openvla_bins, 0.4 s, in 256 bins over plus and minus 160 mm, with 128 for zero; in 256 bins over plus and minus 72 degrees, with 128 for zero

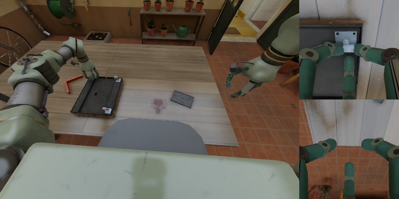R 369 -41 428, 0 53 85, 54 -71 45, 46, tips 0 -31 147, 26 16 147, -27 16 147. L -424 -171 756, -5 53 85, -43 -78 46, 15, tips 0 16 145, 14 -8 144, -12 -7 144. Base. Camera 1361, 0 -53 -85

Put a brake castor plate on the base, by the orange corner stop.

128 128 128 128 128 128 82 128 128 128 128 128 128 128 128 128 128 128 128 128 128 128 42 128 132 129 133 125 130 123 125 130 128 128 128
